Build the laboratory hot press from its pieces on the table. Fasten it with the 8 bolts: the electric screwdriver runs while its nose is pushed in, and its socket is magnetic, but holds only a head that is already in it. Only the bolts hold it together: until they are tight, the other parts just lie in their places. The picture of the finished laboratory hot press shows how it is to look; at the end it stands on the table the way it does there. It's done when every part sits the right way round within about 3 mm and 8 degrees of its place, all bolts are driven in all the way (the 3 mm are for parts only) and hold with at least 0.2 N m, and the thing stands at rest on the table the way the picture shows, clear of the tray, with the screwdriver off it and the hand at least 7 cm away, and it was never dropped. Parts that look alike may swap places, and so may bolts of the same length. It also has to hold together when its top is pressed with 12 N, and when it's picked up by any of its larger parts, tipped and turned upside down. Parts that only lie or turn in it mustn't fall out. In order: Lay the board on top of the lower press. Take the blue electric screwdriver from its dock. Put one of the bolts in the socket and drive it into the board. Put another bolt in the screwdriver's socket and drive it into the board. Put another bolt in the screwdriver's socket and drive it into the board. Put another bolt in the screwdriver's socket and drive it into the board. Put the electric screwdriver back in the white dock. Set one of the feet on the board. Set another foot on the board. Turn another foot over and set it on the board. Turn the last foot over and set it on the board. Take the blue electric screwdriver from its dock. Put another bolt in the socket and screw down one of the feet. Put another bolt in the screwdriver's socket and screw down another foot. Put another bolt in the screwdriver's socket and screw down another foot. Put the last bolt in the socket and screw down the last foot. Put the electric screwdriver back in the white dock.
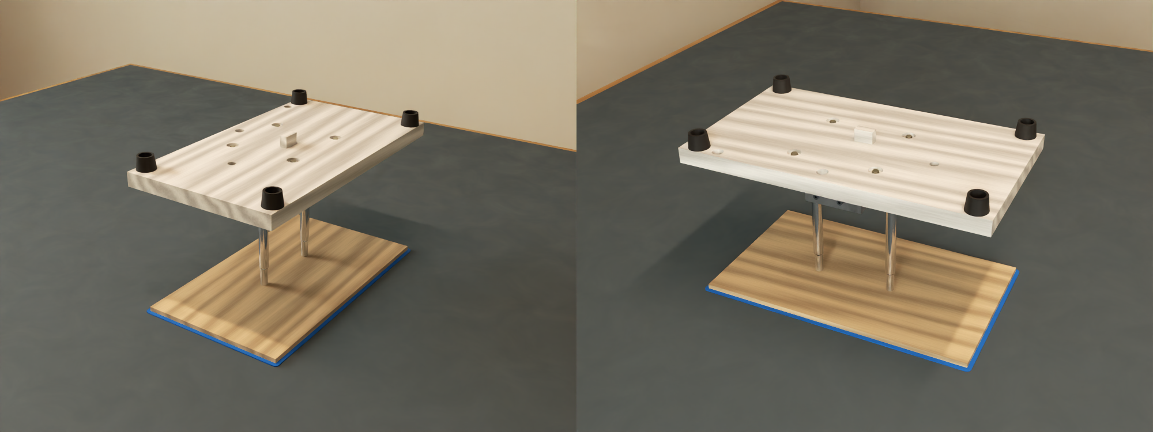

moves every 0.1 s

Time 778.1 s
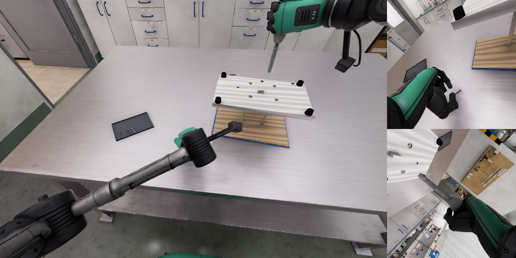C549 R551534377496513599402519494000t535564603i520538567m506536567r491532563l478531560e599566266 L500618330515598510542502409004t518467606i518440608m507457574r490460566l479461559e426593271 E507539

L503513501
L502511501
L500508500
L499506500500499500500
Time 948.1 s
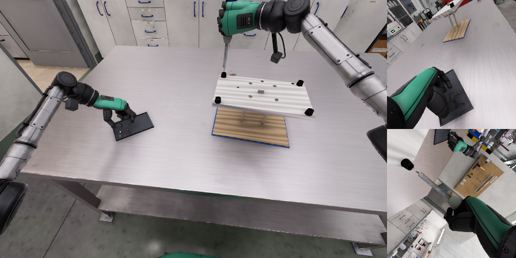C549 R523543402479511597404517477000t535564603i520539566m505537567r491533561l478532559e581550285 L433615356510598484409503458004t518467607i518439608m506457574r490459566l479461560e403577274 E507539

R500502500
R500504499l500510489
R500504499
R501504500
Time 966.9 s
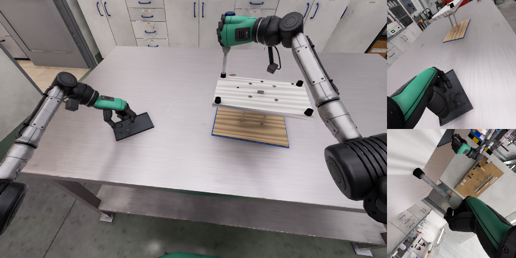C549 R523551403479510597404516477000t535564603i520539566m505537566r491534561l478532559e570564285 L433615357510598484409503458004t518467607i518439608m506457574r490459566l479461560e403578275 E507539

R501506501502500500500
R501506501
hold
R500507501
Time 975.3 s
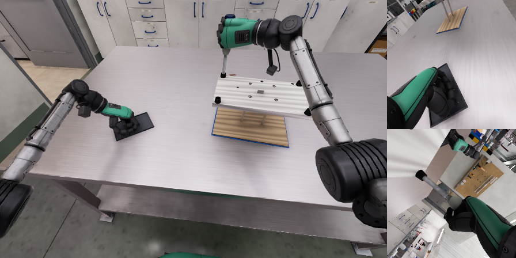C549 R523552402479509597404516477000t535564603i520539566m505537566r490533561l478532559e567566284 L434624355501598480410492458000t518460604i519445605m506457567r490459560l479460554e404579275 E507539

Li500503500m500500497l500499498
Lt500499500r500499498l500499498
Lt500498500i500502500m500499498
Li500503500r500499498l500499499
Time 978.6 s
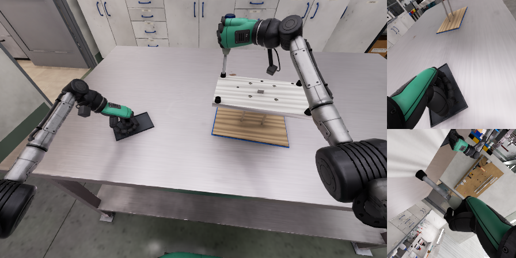C549 R523552402479509597404516477000t535564603i520539566m505537566r491534561l478532559e567566284 L433623355501598480410492458000t518459605i519446607m506455563r490457556l478458551e405580275 E507539

hold
hold
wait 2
L500500500
L500496500
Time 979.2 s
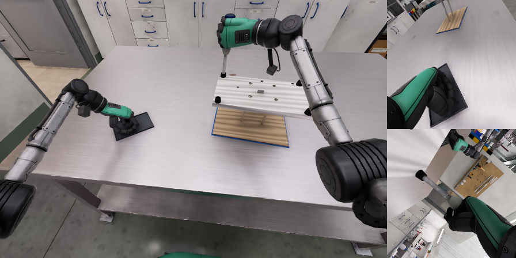C549 R523552402479509597404516477000t535564603i520539566m505537566r491534561l478532559e567566284 L433623355501598480410492458000t518459605i519446607m506455563r490457556l478458551e405580275 E507539

L500492501500499500500
L500491502500498500500
L500494501500493500500
L500497501501487500500
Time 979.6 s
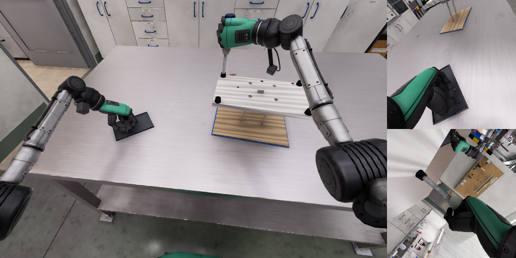C549 R523552402479509597404516477000t535564603i520539566m505537566r491534561l478532559e567566284 L433620355502598481413492451000t518459605i519446607m506455563r490457556l478458551e404580274 E507539

L500498501501484501500
Rm501508495r498509497l500510489 L500498501501482501500
L500499501502481502500
L500499501502481502500
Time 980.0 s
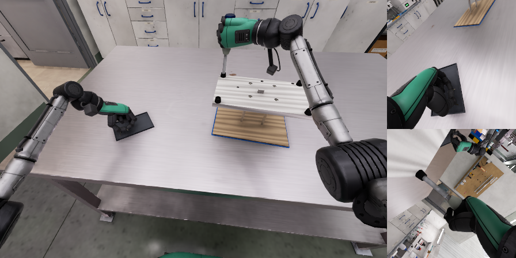C549 R523552402479509597404516477000t535564603i520539566m506537567r490534561l478532559e567566284 L433619355505599484429492430000t518459605i519446607m506455563r490457556l478458551e401582267 E507539

Rm500508494 L500499501502482502500
L500499501503482502500
L500499500503481502500
L500499500503481502500
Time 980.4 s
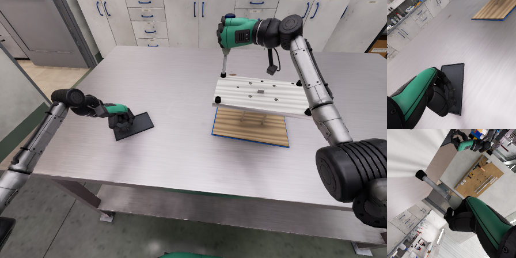C549 R523552402479509597404516477000t535564603i520539566m506537567r490534561l478532559e567566284 L433618356506599490452494413000t518459605i519446607m506455563r490457556l478458551e400585261 E507539

Rm499508494 L501500501504482502500
L501500502504482501500
L501500501503482501500
L500500501503482501500
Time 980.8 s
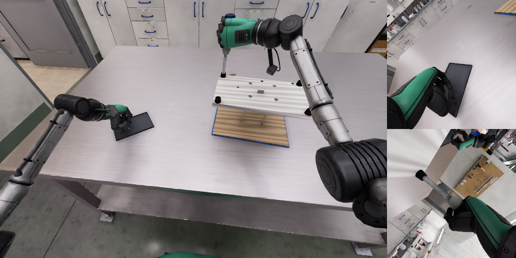C549 R523552402479509597404516477000t535564603i520539566m505537567r490534561l478532559e567566284 L433618356506600497477498403000t518459605i519446607m506455563r490457556l478458551e400588256 E507539

Rr499509496 L500500501504481501500
L501500501504481501500
L501500502503482501500
L500501502503482501500
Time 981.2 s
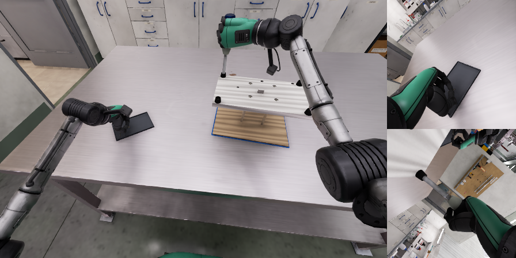C549 R523552402479509597404516477000t535564603i520539566m505537567r490533561l478532559e567566284 L433618357505600504504503400000t518459605i519446607m506455563r490457556l478458551e404591253 E507539

L501500502504481500500
L501500501504481499500
Rr499510497 L501501501503482499500
Rm500508494 L501501502502482499500
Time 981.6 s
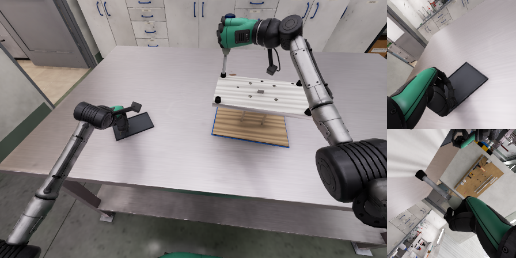C549 R523552402479509597404516477000t535564603i520539566m505537567r491533561l478532559e567566284 L433618357505599510531508405000t518459605i519446607m506455563r490457556l478458551e410595252 E507539

L501501502502481499500
L501501502502481499500
L500501502502482499500
L500501502502482498500
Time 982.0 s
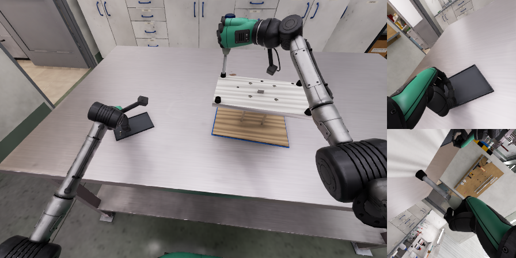C549 R523552402479509597404516477000t535564603i520539566m505537567r491534561l478532559e567566284 L433618358504599515556510418000t518459605i519446607m506455563r490457556l478458551e417599253 E507539

L501502502502481498500
L501501502502481498500
L501501502501482498500
L500502501500482497500
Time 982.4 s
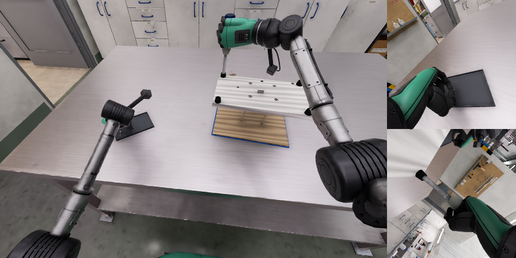C549 R523552402479509597404516478000t535564603i520539566m505537567r491534561l478532559e567566284 L434618359503598518577510437000t518459605i519446607m506455563r490457556l478458551e425600256 E507539

Rl499509488 L500502501500481497500
L501501502500481498500
L502501502500481498500e510496514
L501502502500481498500i500503499e504494515
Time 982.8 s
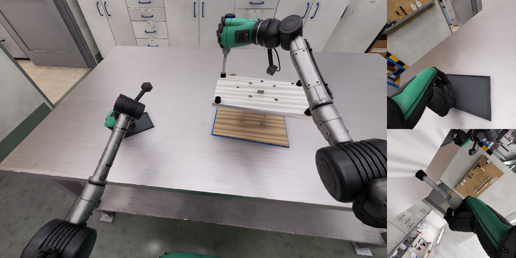C549 R523552402479509597404516477000t535564603i520539566m505537567r491534561l477532559e567566284 L434619359502598520592507461000t518459605i519446607m506455563r490457556l478458551e432600261 E507539

L499502502500481498500
L500502501499482498500t501495497i501504498
L501501501499482498500
Rl500510488 L501502501499482498500
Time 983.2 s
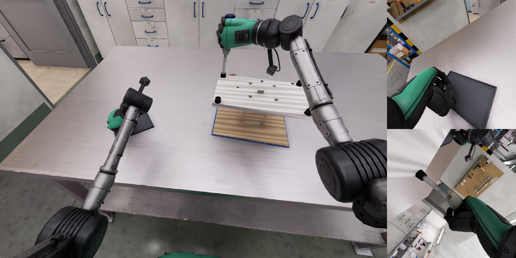C549 R523552402479509597404516477000t535564603i520539566m505537567r491534561l477532559e567566284 L434619359499598519599503487000t518459605i519446607m506455563r490457556l478458551e437598266 E507539

L501502502499485499500t500495497
L500502502499488500500
L500502501500491500500
L500502501500494500500
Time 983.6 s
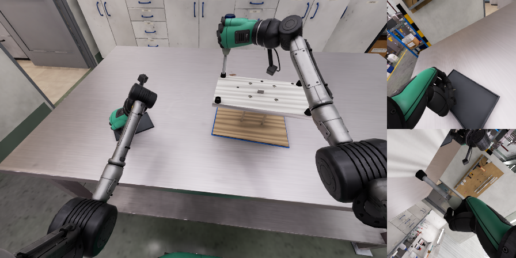C549 R523552402479509597404516477000t535564603i520539566m505537567r491534561l478532559e567566284 L434620359497598519600502504000t517459605i519446607m506455563r490457556l478458551e442596271 E507539

L500505501
L500507501499499500500
L500508501
L500506501t501496498
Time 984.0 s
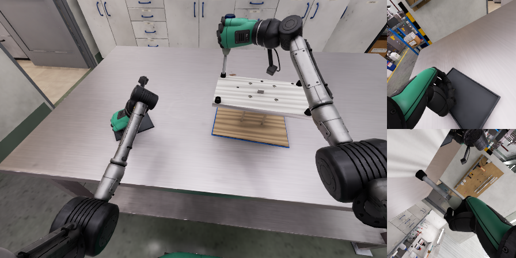C549 R523552402479509597404516477000t535564603i520539566m505537567r491534561l478532559e567566284 L434623359496598518600503505000t517459605i519446607m506455563r490457556l478458551e443596271 E507539

L500504501t500498499i500502499
Lt500501500i500499500
Rl500510488
Lt500502500i500498500
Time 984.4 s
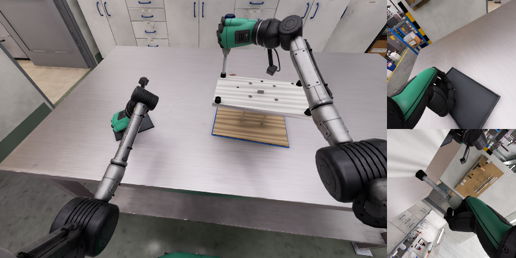C549 R523552402479509597404516477000t535564603i520539566m505537567r491534561l478532559e567566284 L434623359497598518600503505000t517460605i519445607m506455563r490457556l478458551e443596271 E507539

Rr499510498 Lt500503500i500498500m500501503r500501502l500501501
Lt500503501m500502507r500501504l500501503
Lt500505501i499495501m500502507r500503505l500501503
Rr499510497 Lt500505501m500500506r500501506l501501505
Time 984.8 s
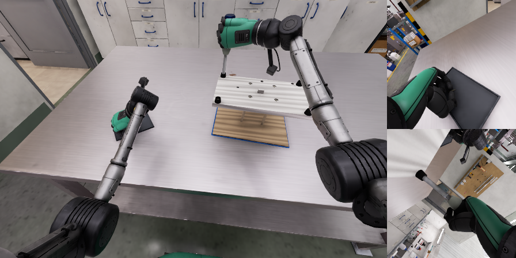C549 R523552402479509597404516477000t535564603i520539566m505537567r491534562l478532559e567566284 L434623359497598518600503505000t517464606i519441608m506457570r490460561l478460554e443596271 E507539

Lm500499505l500500503
Lm500500502r500499503l500500503
Lm500500502r500500502
Lr500500502
Ll501501502
Lr500500501
